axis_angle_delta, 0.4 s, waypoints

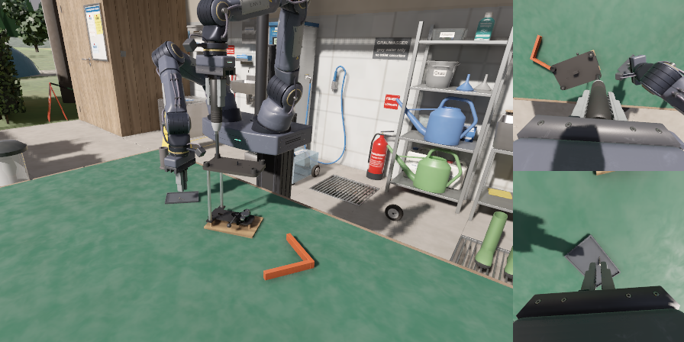R 495 106 52, 0 0 -100, 95 32 0, 9. L 472 265 362, 0 0 -100, 0 -100 0, 33. Base. Camera 1046 920 501, -70 -61 -37, -66 75 3

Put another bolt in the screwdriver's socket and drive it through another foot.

right position: 0.0 0.0 0.0; gripper: 0.9
left position: -0.1 0.0 -0.5; rotation: 0.90 -0.40 -0.15 0.2; gripper: 0.0
base: 0.0 0.0 0.0
